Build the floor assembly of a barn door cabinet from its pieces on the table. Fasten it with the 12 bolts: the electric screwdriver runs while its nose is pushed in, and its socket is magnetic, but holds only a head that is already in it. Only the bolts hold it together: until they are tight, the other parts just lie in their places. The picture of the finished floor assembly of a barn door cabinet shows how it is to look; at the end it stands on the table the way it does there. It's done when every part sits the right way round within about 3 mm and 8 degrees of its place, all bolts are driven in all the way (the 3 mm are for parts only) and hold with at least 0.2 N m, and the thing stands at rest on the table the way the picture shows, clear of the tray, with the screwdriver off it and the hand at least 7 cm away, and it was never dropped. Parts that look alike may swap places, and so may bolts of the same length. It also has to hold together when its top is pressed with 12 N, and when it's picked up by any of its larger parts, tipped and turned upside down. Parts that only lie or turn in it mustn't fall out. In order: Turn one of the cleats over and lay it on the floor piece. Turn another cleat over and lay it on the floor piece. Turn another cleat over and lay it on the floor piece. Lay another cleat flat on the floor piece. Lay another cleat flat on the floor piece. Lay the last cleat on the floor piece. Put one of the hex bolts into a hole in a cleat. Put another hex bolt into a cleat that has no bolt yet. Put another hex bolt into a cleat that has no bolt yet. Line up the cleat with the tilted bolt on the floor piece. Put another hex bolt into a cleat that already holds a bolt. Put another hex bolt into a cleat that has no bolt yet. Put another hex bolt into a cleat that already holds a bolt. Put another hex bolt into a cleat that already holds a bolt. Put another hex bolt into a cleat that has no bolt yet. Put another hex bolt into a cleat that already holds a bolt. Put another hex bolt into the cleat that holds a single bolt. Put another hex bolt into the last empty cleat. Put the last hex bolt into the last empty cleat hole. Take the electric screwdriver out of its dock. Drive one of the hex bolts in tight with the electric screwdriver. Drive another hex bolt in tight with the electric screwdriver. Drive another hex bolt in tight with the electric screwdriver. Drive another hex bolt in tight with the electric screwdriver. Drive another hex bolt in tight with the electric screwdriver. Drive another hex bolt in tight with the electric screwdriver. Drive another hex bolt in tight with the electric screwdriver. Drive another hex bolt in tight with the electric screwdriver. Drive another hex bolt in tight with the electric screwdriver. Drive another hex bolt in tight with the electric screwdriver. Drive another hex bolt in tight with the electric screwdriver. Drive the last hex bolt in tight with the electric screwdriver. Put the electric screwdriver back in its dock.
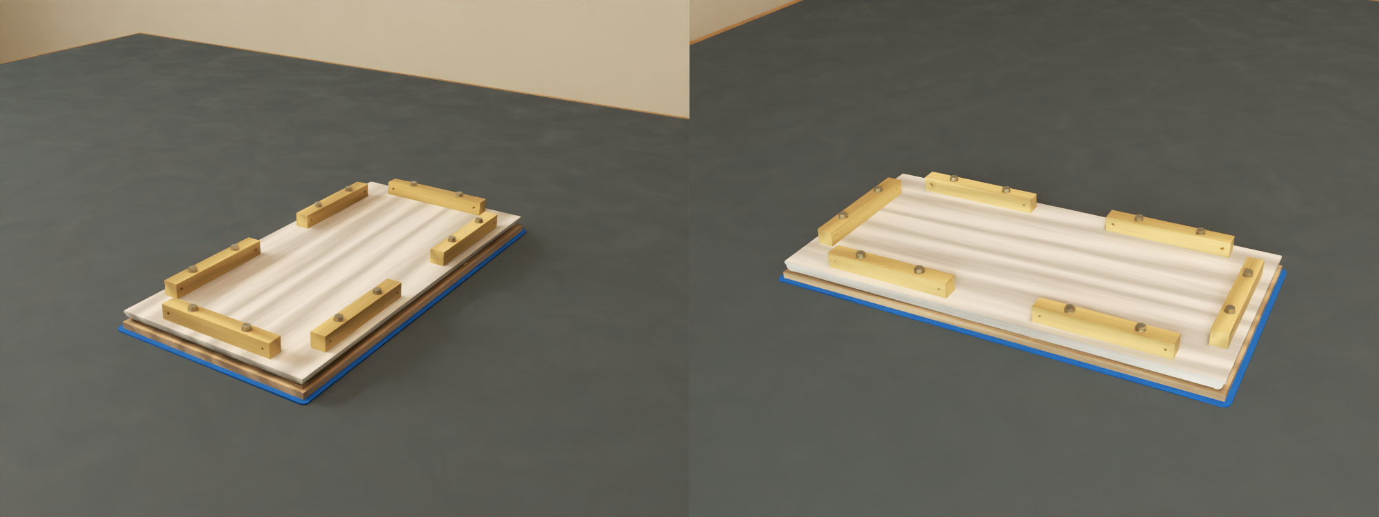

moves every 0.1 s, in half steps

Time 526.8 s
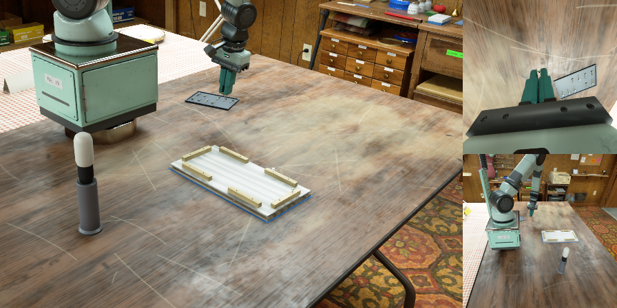C528 R506638609487599506418486556006e484507581

R522514396469506520500
R524514395469506520500
R524512395467506519500
R522512396467504519500
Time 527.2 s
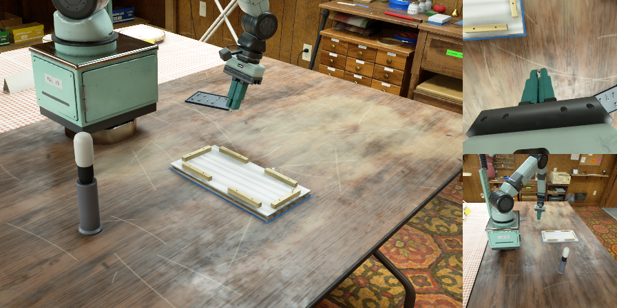C528 R510640588473595485423488563006e489512580

R520512396467504519500
R520512394467504519500
R521514398467504519500
R519520402467504517500
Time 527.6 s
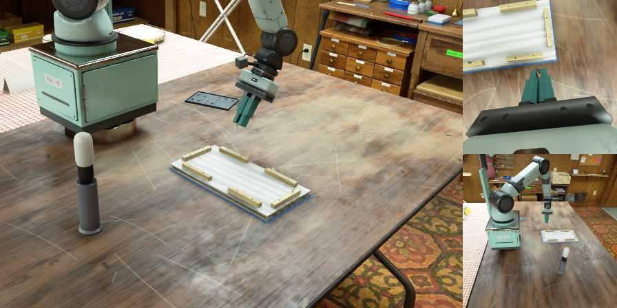C528 R514643566460585466427492568006e495522580

R517526413470504514500
R512532428476502511500
R508534446485500507500
R504534467493500504500
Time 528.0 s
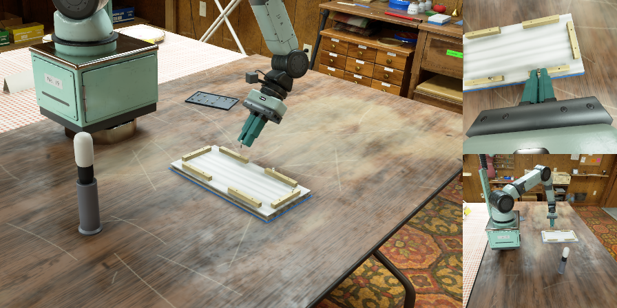C528 R517648553453576455428497569006e501534580

R501528485
R499518496
hold
hold
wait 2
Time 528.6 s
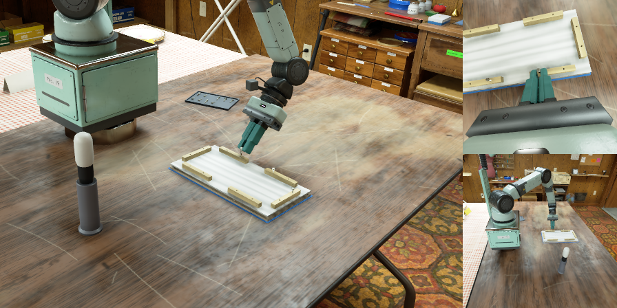C528 R517652551453576455428497570006e502538580

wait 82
R498502500
R498504500
R498506500
R500506500
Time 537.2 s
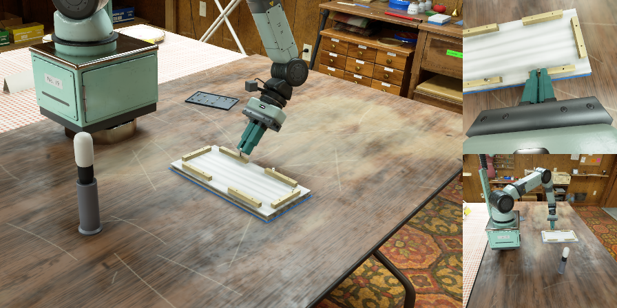C528 R516653551453576455428497570006e502538580

hold
R502504500
hold
R500500500500500500500
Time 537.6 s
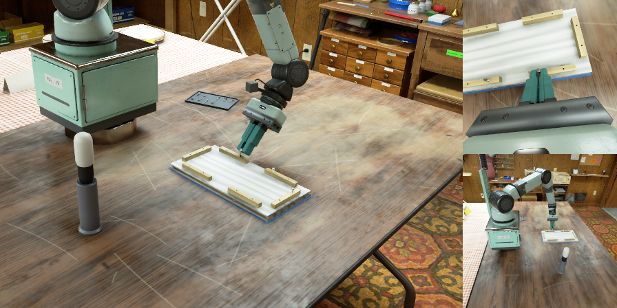C528 R516653551453575454428497570006e503539580

hold
hold
hold
hold
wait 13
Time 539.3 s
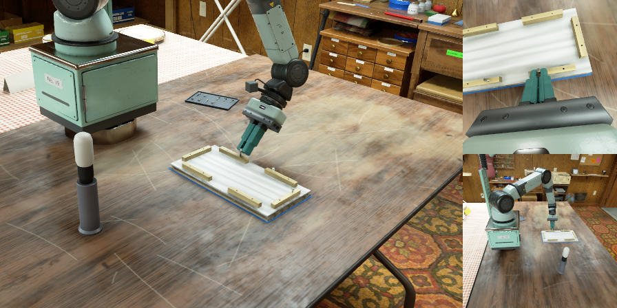C528 R516653551453575454428497570006e503539580

hold
hold
hold
hold
hold
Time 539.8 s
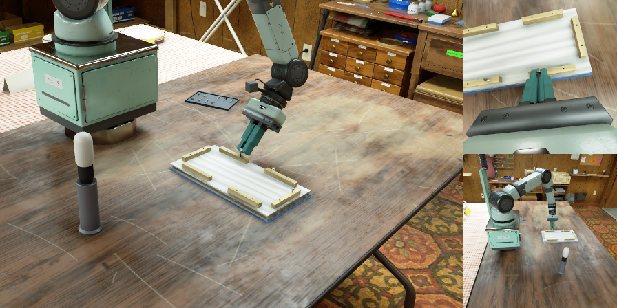C528 R516653551453575454428497570006e503539580

hold
hold
hold
hold
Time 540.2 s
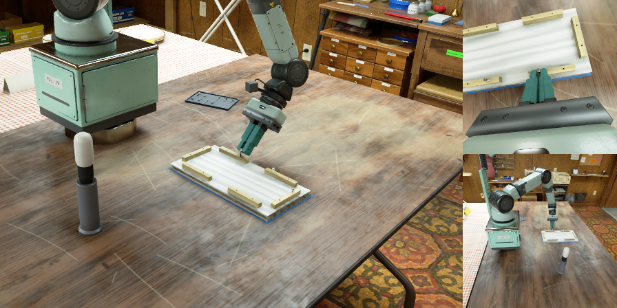C528 R516653551453575454428497570006e503539580

hold
hold
hold
hold
hold
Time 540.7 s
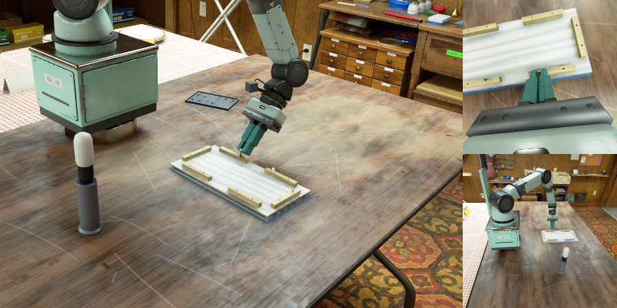C528 R516653551453575454428497570006e503539580

hold
hold
hold
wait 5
R500498500500500498500
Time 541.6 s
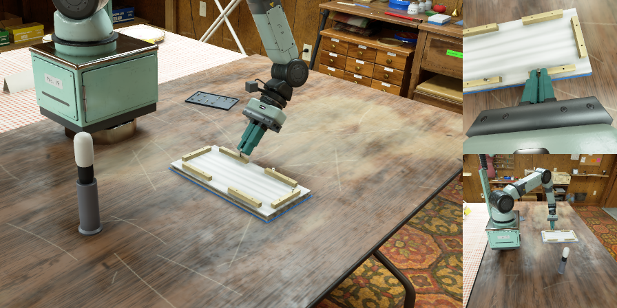C528 R516653551453575454428497570006e503539580

R500498502
hold
hold
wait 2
R500502500
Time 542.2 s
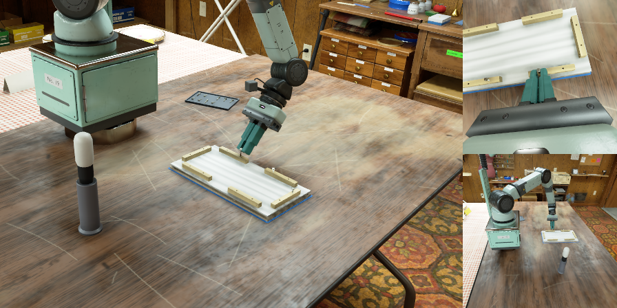C528 R516653551453576454428498570006e502538580

hold
R500502500
R500502500
R500504500
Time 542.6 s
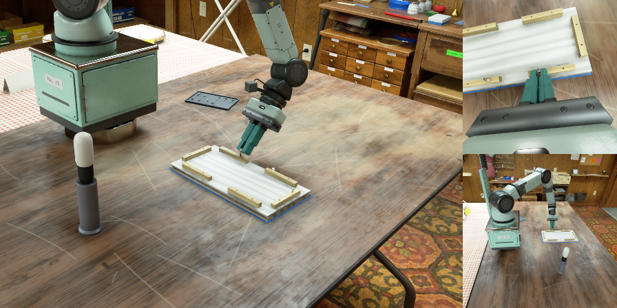C528 R516653551453576454428498570006e503539580

R502506500
R502508502
R502508502500500500515
R502506502500500500508
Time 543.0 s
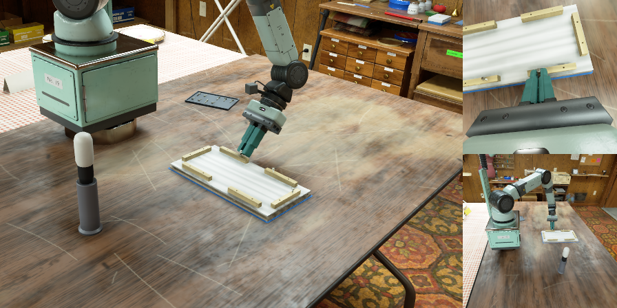C528 R517655551453576454428498570006e503540580

R500502500
hold
hold
hold
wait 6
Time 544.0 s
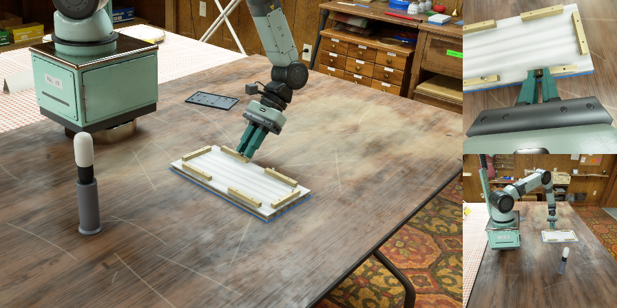C528 R517655551453576454429498570014e503540580

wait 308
R500486500500500498500
R498472498499504496500
R498474500496510491500
R498486500493518485500
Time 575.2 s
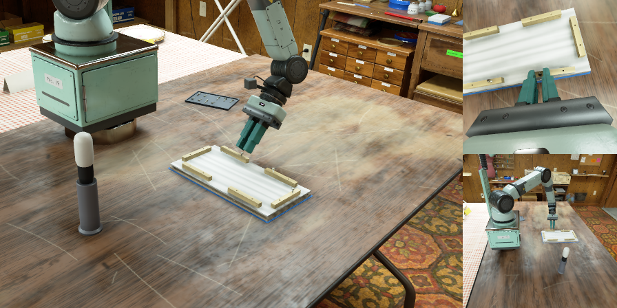C528 R517651551454577455431501572014e502536580

R498492502492524479500
R498494500493528477503
R496494501493530477500
R496494503493532477506
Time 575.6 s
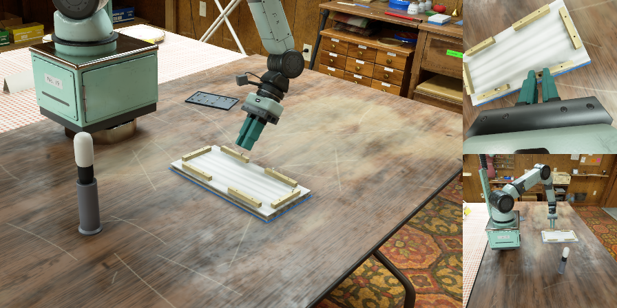C528 R516650552458581459444513582014e500532581

R497496505493532477500
R496496503493532477500
R495498503494532479500
R495498503493534477505
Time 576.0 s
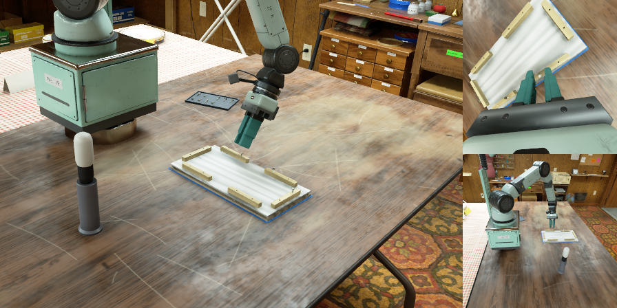C528 R515649552463585464468525591020e498527581

R495498503496534478500
R495498503496532478503
R495500503496534480500
R496502503496534480500
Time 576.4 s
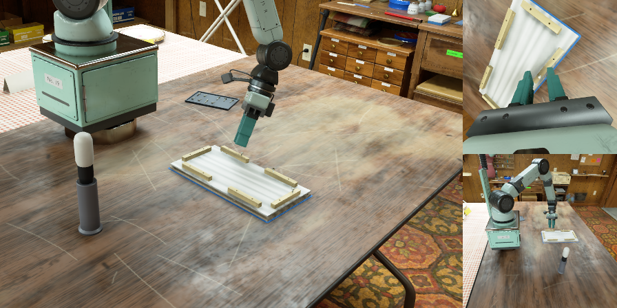C528 R514649553468590469495531595028e496524582

R495502503498534480500
R495500505498534480500
R495500503498536482500
R496502503499536484500
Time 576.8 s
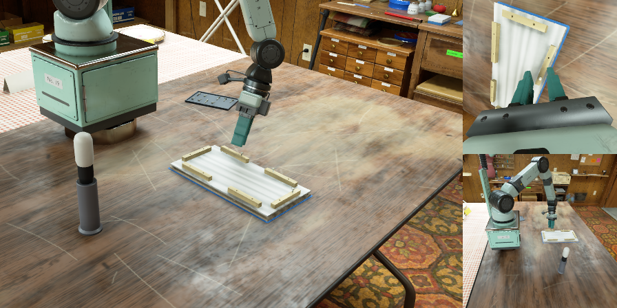C528 R513649554475594475527531591028e495521582

R496504503501536484500
R496504503501536484500
R494504501501536484500
R496502501501534485500
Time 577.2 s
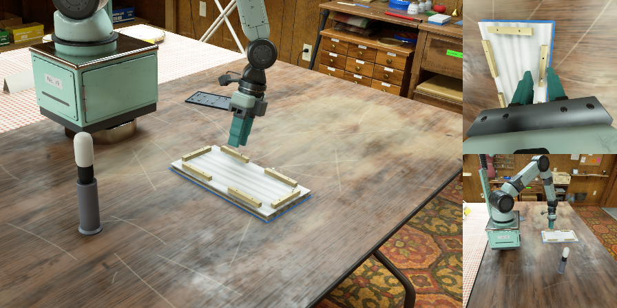C528 R512650554481596482553526581028e494519580

R496502501502530487500
R498504500500526490500
R498510500501520494500
R500516498501512496500
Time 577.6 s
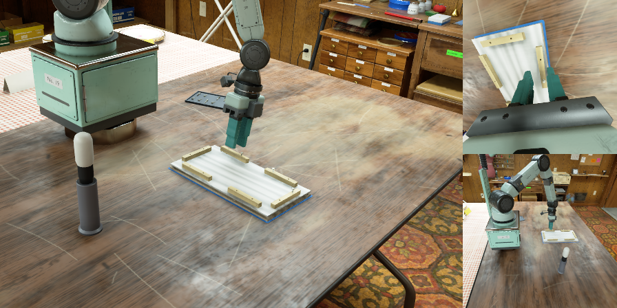C528 R512651554484598485568521570028e493519578

R500514498502506498500
R500508500500502498500
hold
hold
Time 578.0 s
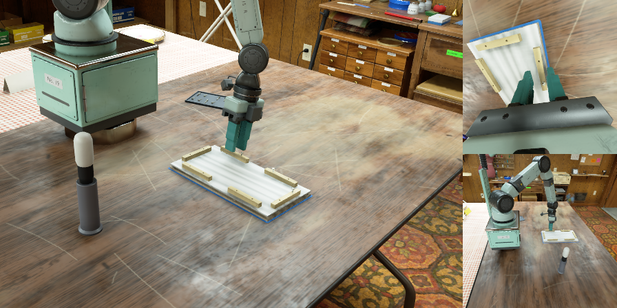C528 R512653554486598486571520567028e494520578

hold
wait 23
R500510500
R500520500498500502500
R498522500
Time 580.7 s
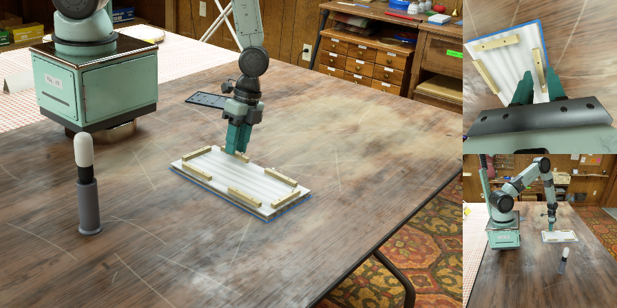C528 R512655554485598486571521567028e495522578

R498518500
R500510500
hold
hold
R500500500500500500472
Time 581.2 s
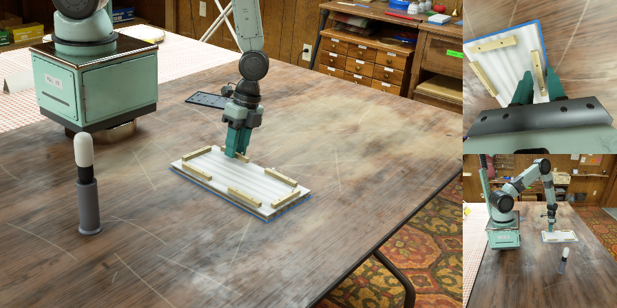C528 R511657554485598486571521567028e496524578

hold
hold
hold
hold
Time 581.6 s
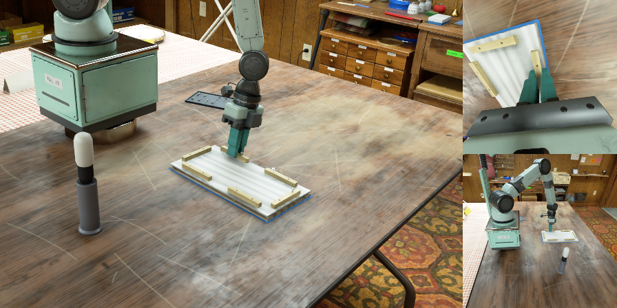C528 R511657554485598486571521567011e496524578

hold
hold
hold
hold
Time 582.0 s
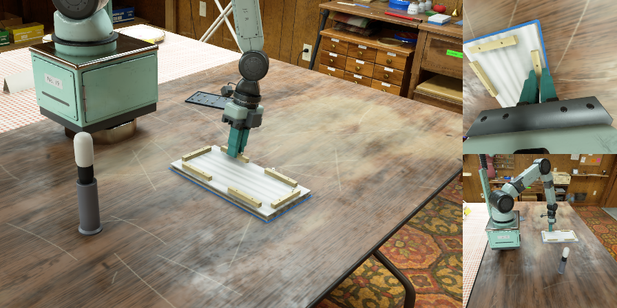C528 R511657554485598486571521567010e496524578

hold
hold
hold
hold
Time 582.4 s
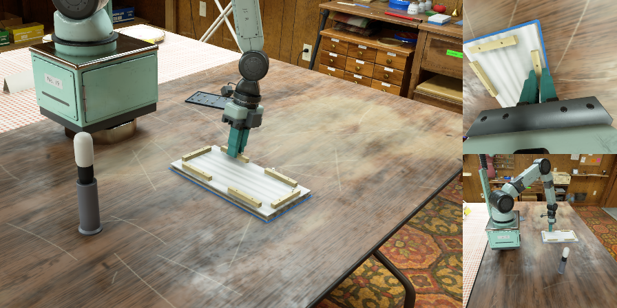C528 R511657554485598486571521567010e496524578

hold
hold
hold
hold
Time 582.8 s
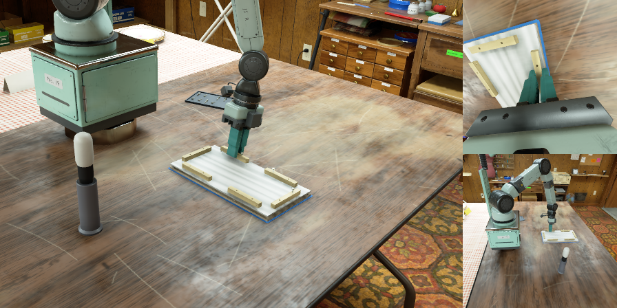C528 R511657554485598486571521567010e496524578

hold
hold
hold
hold
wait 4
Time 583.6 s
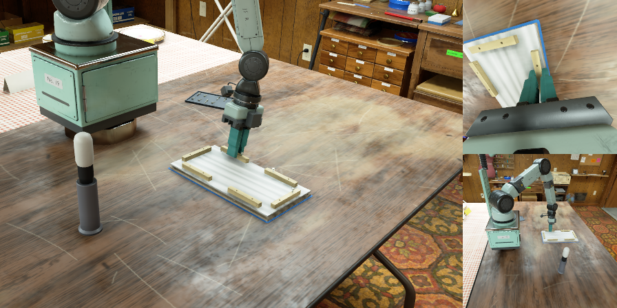C528 R511657554485598486571521567010e496524578

hold
hold
hold
hold
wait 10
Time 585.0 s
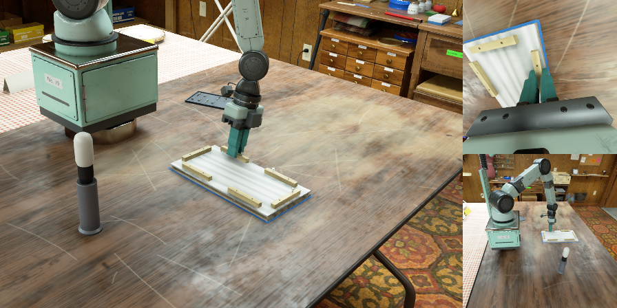C528 R511657554485598486571521567010e496524578

hold
hold
hold
hold
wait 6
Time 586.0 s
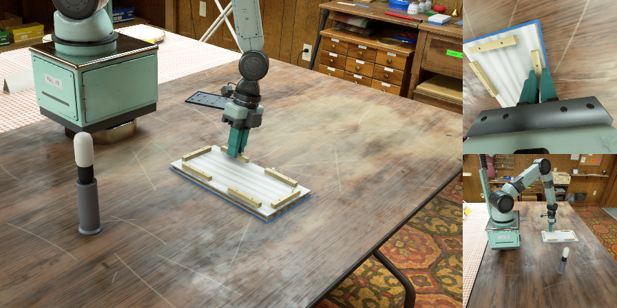C528 R511657554485598486571521567010e496524578

hold
hold
hold
hold
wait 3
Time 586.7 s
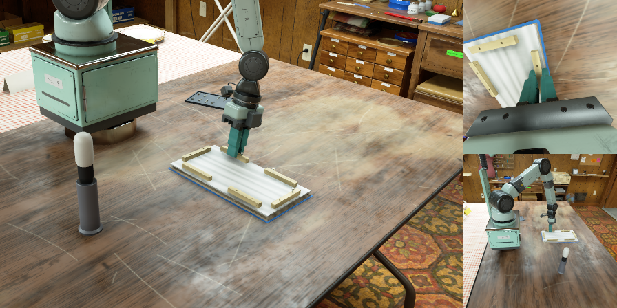C528 R511657554485598486571521567010e496524578

hold
hold
hold
hold
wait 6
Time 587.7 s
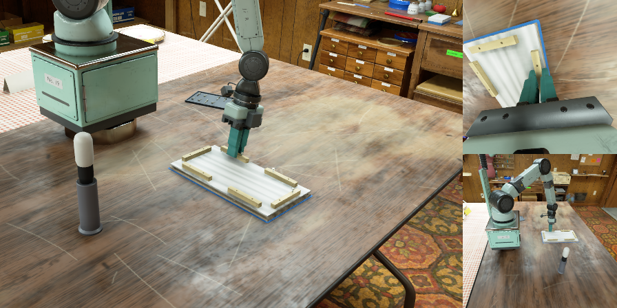C528 R511657554485598486571521567010e496524578

hold
hold
hold
hold
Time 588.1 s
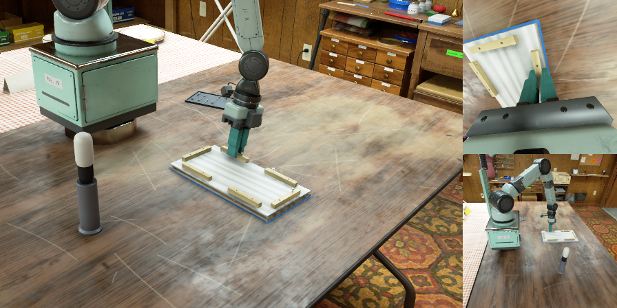C528 R511657554485598486571521567010e496524578

hold
hold
hold
hold
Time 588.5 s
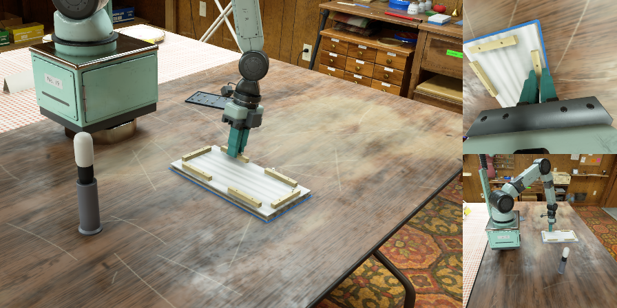C528 R511657554485598486571521567010e496524578

hold
R498498500502500500500
R498496500505498495500
R498496500509498492500
